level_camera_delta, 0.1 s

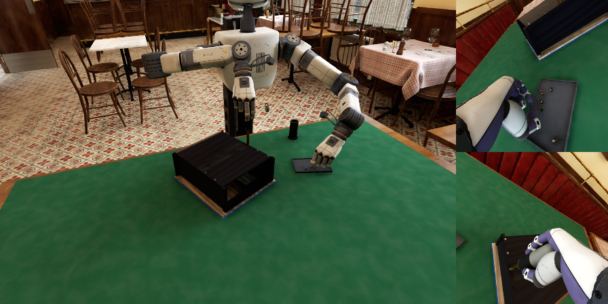R 60 430 887, 2 100 2, 2 2 -100, 25, tips 13 22 124, 24 62 126, 6 63 125, -10 43 56, -22 42 51. L 337 659 878, -17 98 5, 72 9 68, 6, tips 18 -32 106, 18 -62 108, 7 -44 74, -10 -40 66, -21 -40 59. Base. Camera 1441, -2 55 83, 100 4 0

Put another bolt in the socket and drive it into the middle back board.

R500502500500500500485t507531489i497486495m500486493r500500499l501499501 L500500500500500500499t500500500i500500500m499500499r500500500l500500500 B500500500
